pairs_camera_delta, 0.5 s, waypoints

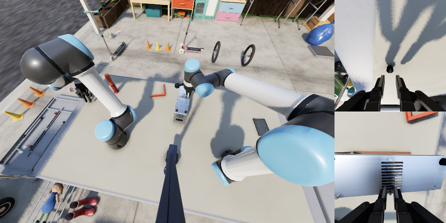R 154 -121 811, 11 38 92, 20 -91 36, 14. L -700 -106 975, 4 86 50, 100 -6 1, 25. Camera 846, 0 -49 -87

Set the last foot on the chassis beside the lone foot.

R: position x=+0 y=+0 z=+0 rotation rx=-0.1 ry=-0.1 rz=+0.0 | L: position x=-1 y=-3 z=+12 rotation rx=-23.7 ry=+0.1 rz=-1.8
